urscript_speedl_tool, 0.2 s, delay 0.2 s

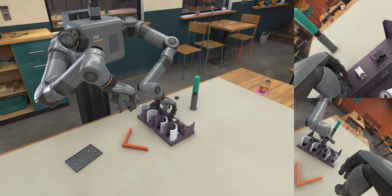R -91 438 658, 1 100 0, 88 -1 48, 23, tips 17 27 123, 25 66 125, 6 66 125, -13 40 67. L 122 697 970, 0 100 0, -85 0 -53, 27, tips 17 -27 123, 26 -71 125, 6 -69 124, -13 -42 58. Base. Camera 731, -1 51 86, 100 1 0

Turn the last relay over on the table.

speedl(in_tool([0.000, 0.000, 0.000, 0.00, 0.00, 0.00]), a=5) # right
rq_move(193) # right
set_thumb([0.000, 0.000, 0.000]) # right
set_index([0.000, 0.000, 0.000]) # right
set_middle([0.000, 0.000, 0.000]) # right
set_ring([0.000, 0.000, 0.000]) # right
speedl(in_tool([0.002, 0.000, -0.070, 0.00, 0.00, 0.00]), a=5) # left
rq_move(187) # left
set_thumb([0.000, 0.000, 0.000]) # left
set_index([0.001, 0.008, -0.003]) # left
set_middle([0.000, 0.000, 0.000]) # left
set_ring([-0.001, 0.000, 0.008]) # left
set_base([0.000, 0.000, 0.00])
